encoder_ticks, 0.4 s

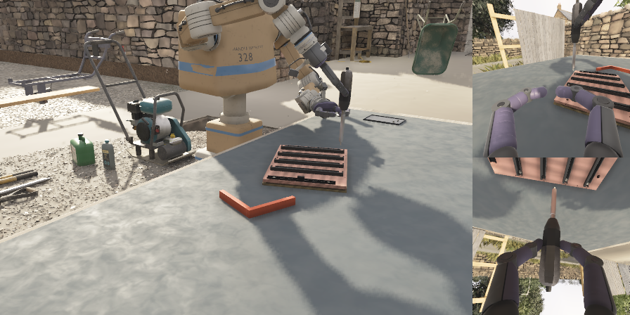R joints 107 45 -88 74 -63 4 3, 616 -309 989, 58 30 -76, -48 88 -3, 22, tips 0 -20 146, 0 19 145. L joints 40 4 -77 80 28 -16 124, 523 -113 869, 77 -64 0, -64 -77 0, 12, tips 0 15 130, 0 -14 130. Torso joints 403. Base. Camera 1090 -1410 1196, -57 75 -33, 79 61 0
3266,2560,1041,2889,1335,2091,2080,22,0,-20,146,0,19,145,2508,2090,1171,2959,2366,1862,3460,12,0,15,130,0,-14,130,403,0,0,2048

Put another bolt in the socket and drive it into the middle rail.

3239,2569,985,2857,1411,2081,2077,7,0,13,129,0,-25,116,2510,2092,1172,2968,2366,1856,3458,12,0,15,130,0,-14,130,400,0,0,2048
